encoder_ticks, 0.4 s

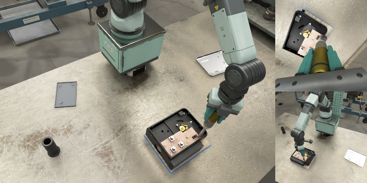R joints -8 42 -12 88 10 51 43, 546 -31 229, 1 0 -100, 77 63 1, 33. Camera 662 -489 829, -46 40 -80, 57 82 8
1960,2528,1912,3046,2166,2628,2539,33

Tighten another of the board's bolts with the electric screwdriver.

1961,2522,1912,3040,2166,2642,2539,23
